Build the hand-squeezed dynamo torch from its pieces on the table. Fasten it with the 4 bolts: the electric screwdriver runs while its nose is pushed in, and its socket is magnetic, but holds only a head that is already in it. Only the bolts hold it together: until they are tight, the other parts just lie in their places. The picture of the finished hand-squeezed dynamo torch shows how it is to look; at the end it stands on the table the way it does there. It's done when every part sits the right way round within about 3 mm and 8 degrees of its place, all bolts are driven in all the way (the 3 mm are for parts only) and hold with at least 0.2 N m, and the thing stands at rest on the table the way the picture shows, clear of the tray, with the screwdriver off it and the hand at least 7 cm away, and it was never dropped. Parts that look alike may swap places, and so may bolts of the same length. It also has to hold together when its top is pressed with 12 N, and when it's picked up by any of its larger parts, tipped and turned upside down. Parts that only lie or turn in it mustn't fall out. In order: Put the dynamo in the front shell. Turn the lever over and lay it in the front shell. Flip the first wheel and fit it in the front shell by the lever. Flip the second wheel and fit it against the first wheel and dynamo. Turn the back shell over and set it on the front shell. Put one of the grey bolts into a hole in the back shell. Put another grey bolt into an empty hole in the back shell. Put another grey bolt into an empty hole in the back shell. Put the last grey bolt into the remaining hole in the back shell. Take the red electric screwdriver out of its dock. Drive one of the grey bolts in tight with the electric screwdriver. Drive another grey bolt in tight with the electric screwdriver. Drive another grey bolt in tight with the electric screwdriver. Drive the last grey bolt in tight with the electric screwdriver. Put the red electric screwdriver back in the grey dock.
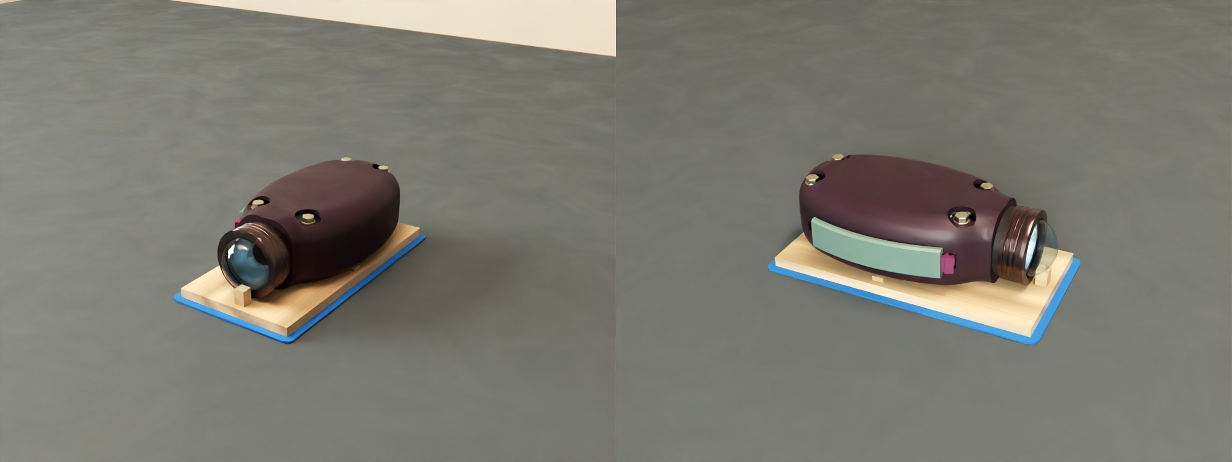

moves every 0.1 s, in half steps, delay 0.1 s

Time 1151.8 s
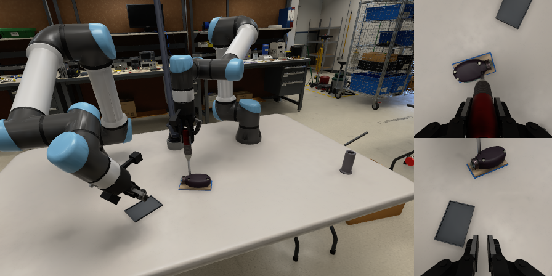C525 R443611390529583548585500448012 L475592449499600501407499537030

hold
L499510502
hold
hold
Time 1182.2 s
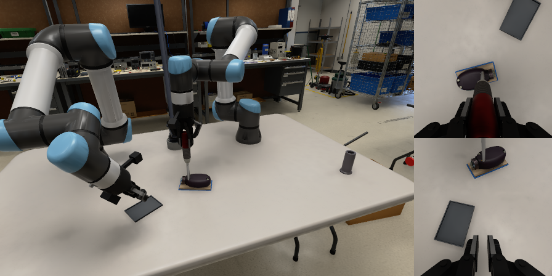C525 R443611390529583548585500448012 L475592441499600500406499534030

L500494500
L500492500
L500492500
L500494500
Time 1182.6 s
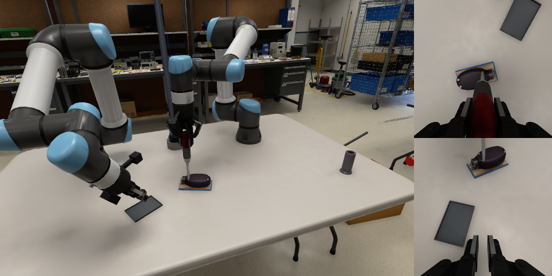C525 R443611390529583548585500448012 L475592441499600500406499533030

hold
hold
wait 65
L500494500
L502490501
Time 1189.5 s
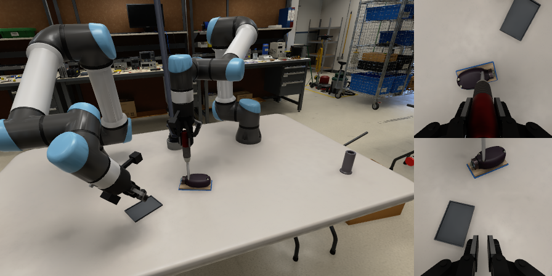C525 R443611390529583548585500448012 L475591441499600500406499533030

L504478502500498500500
L508466502500496500500
L518450500500494500500
L530438502500490500500
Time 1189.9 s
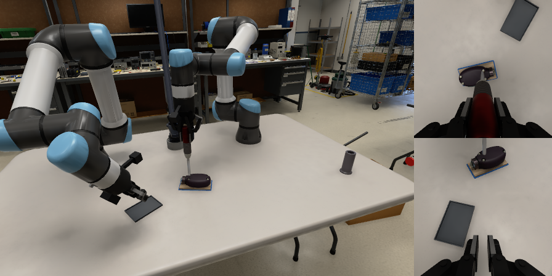C525 R443611390529583548585500448012 L477584442499600500405499530030

L547436505500484500500
L564442507501480498500
L579458508503478499500
L587472510501478498500
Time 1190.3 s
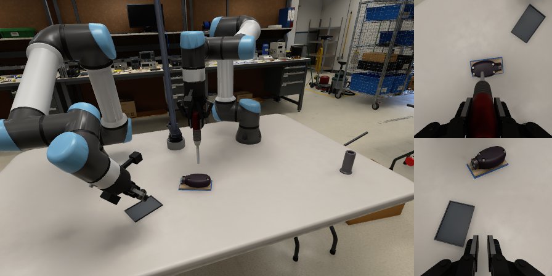C525 R443611390529583548585500448012 L490572443499600500401499517030

L596486510501478498500
L598494506501478498500
L603498509500476500500
L602500510500476500500
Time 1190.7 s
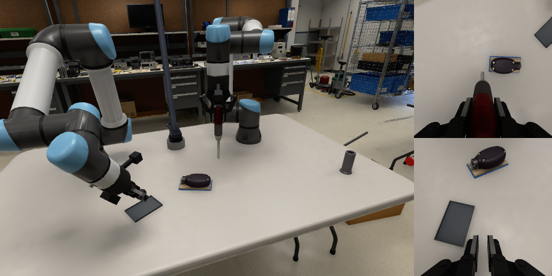C525 R443611390529583548585500448012 L511571445498600500400498500030

L602500510501476498500
L602498510502478496500
L602496510501478498500
L604496511501476498500
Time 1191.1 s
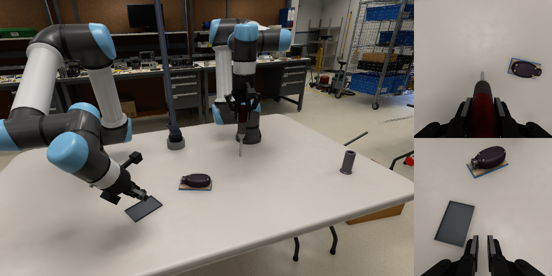C525 R443611390529583548585500448012 L534571447498600500402498483030

L604498511501476498500
L603496513499476497500
L602496510501478498500
L603498509501478498500
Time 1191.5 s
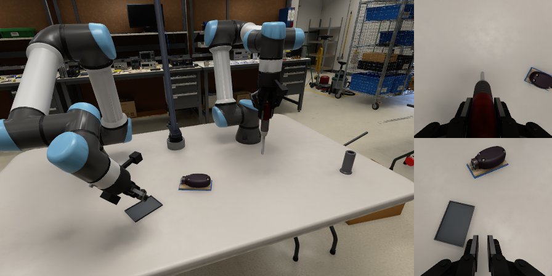C525 R443611390529583548585500448012 L556570450498600499406498466030

L604498507501476498500
L603498509501476498500
L602498510501478498500
L602500510501478498500
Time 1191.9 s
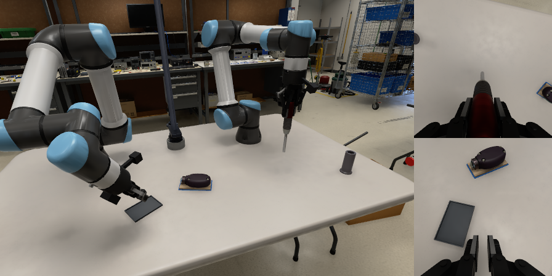C525 R443611390529583548585500448012 L575570452498600500413498452030

L602502510501476498500
L604502511501476498500
L606500510499476497500
L606498508499478497500
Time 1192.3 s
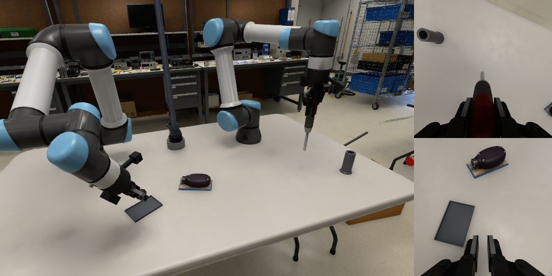C525 R443611390529583548585500448012 L598570454499600499422499437030

L603500509501478498500
L604502511501476498500
L604502511500476500500
L602500510500478500500
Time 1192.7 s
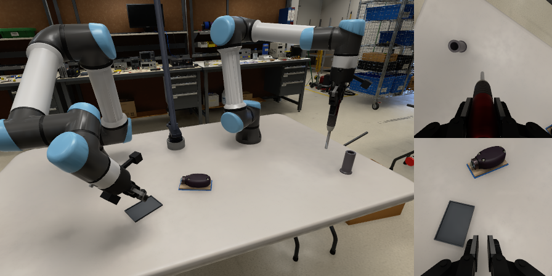C525 R443611390529583548585500448012 L623571457499600499436499423030

L596502510501480498500
L589504509501480498500
L574508508501482498500
L555510507500488500500
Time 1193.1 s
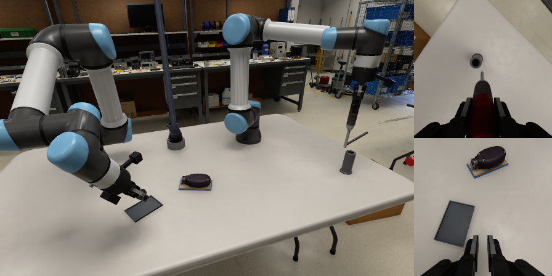C525 R443611390529583548585500448012 L641571458499600499447499415030

L533510505498494499500
L517510502499496497500
L504506500501498498500
hold
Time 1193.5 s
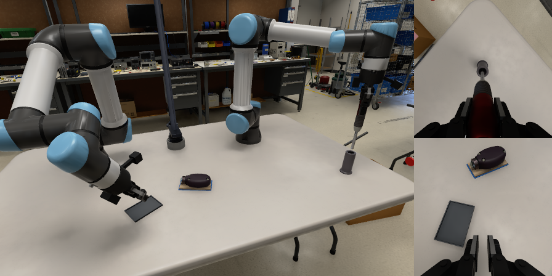C525 R443611390529583548585500448012 L647574459500600499452499413030

hold
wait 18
L498500499
L498506499
L497518501498500499500
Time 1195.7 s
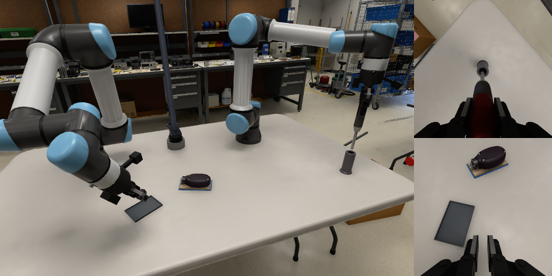C525 R443611390529583548585500448012 L647574459500600499451499413030

L497532501
L497542501
L498552499
L498558499
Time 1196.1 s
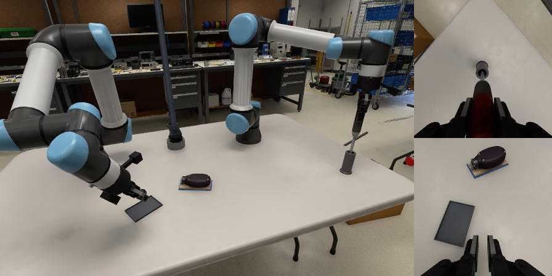C525 R443611390529583548585500448012 L646581459500600499451499413030

L498560499
L500556500
L500548500
L500538500
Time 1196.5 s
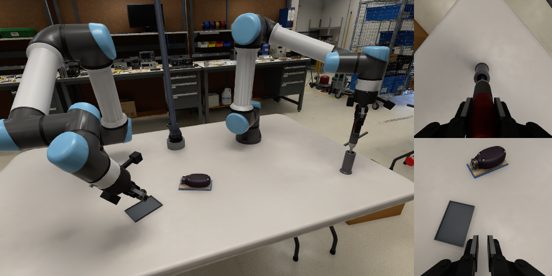C525 R443611390529583548585500448012 L646595459500600499451499413030

L499528502
L499516502
L497510501
L497506501
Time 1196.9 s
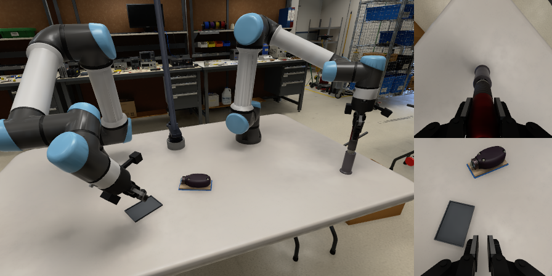C525 R443611390529583548585500448012 L646600459501600498451499413030

hold
hold
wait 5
L496504500501500503518
hold
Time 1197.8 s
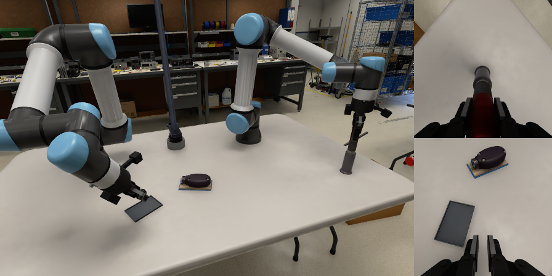C525 R443611390529583548585500448012 L646601459501600498451499413030

hold
hold
L502496501
L500490500
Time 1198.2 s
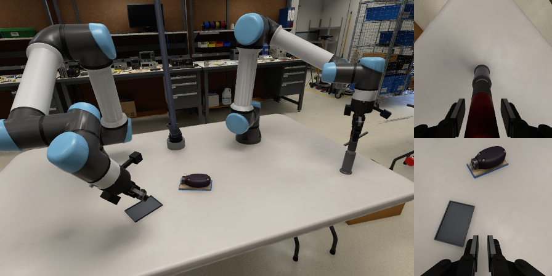C525 R443611390529583548585500448012 L646601459500600499451499413048

L501482498
L499470497
L498458499
L500448500
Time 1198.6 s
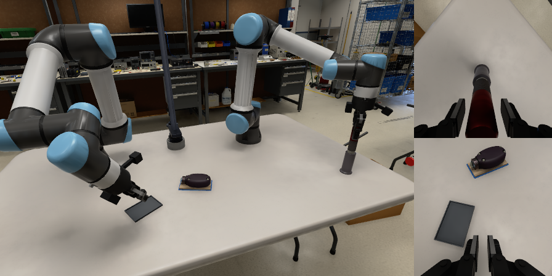C525 R443611390529583548585500448012 L646597459500600498452499413048

L500442500
L500446500
L499458502
L499470502
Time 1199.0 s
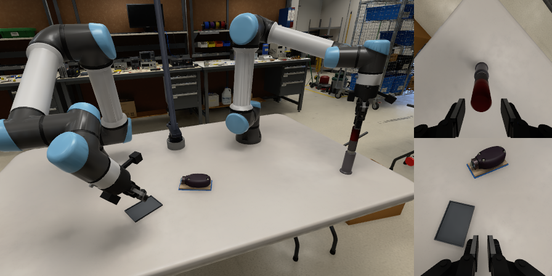C525 R443611390529583548585500448012 L646585459501600498451499413048

L502482501
L502492501
hold
hold
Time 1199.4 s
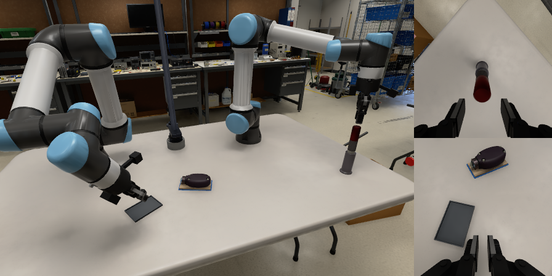C525 R443611390529583548585500448012 L646581459500600499452499413048

hold
hold
hold
hold
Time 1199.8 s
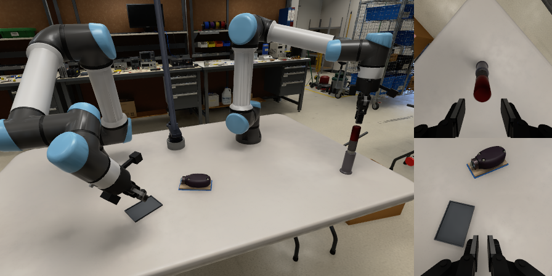C525 R443611390529583548585500448012 L646581459500600499452499413048

hold
hold
hold
hold
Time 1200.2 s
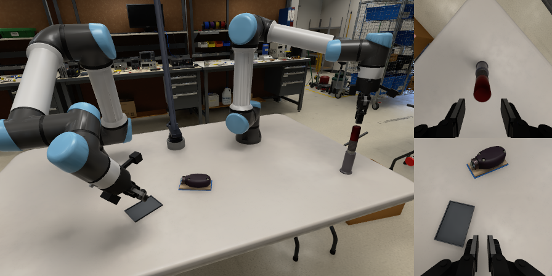C525 R443611390529583548585500448012 L646581459500600499452499413048

done
